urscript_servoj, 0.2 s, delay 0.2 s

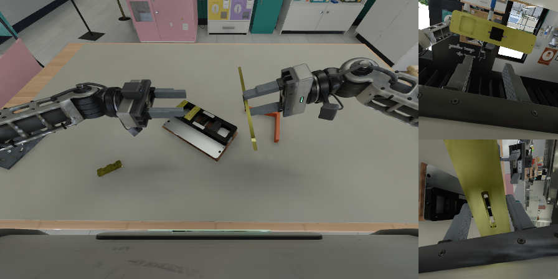R joints 54 65 -64 113 -42 48 14, 387 -102 184, 0 94 -34, -5 34 94, 54. L joints 51 63 -72 113 -13 42 77, 374 68 200, 0 -100 0, 100 0 0, 48. Torso joints 349. Base. Head 0 57. Camera 110 0 449, 55 0 -84, 0 -100 0
servoj([0.9428, 1.1417, -1.1207, 1.9718, -0.7257, 0.8410, 0.2358]) # right
rq_move(129) # right
servoj([0.8967, 1.0956, -1.2530, 1.9689, -0.2191, 0.7293, 1.3438]) # left
rq_move(143) # left
set_torso([0.349])
set_base([0.000, 0.000, 0.0000])
set_head([-0.0001, 0.9940])

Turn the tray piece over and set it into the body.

servoj([0.7642, 0.9436, -1.0649, 2.0098, -0.5873, 0.6296, 0.0966]) # right
rq_move(154) # right
set_base([0.000, 0.000, 0.0003])
